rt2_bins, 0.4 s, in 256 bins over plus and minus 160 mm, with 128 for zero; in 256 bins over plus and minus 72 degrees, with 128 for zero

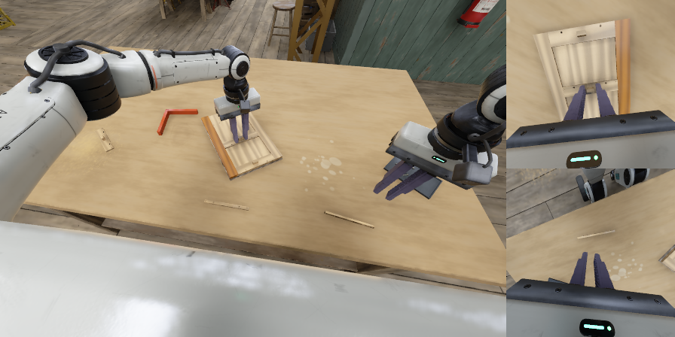R 372 -272 133, 0 0 -100, 50 87 0, 17. L 584 119 32, 0 0 -100, -56 83 0, 26. Base. Camera 140 10 518, 54 8 -84, 14 -99 0

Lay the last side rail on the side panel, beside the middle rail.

0 128 128 128 128 128 128 221 127 128 156 128 128 128 203 128 128 128
